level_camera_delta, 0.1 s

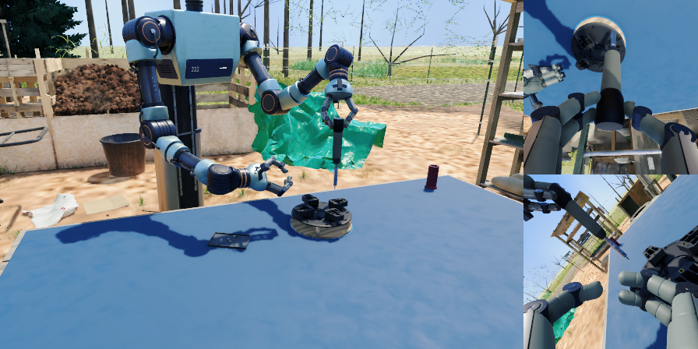R 87 370 1095, 90 9 43, 25 70 -67, 16, tips 0 -17 129, 12 16 131, -12 16 131. L 247 215 1157, -5 85 -52, 99 -1 -11, 26, tips 0 22 145, 12 -20 146, -12 -22 146. Base. Camera 1289, 0 32 95, 100 0 0

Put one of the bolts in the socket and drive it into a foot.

R500500500500500500501t500499501i500501501m500500500 L501500500500500500485t500479492i500514495m500520492 B474458501
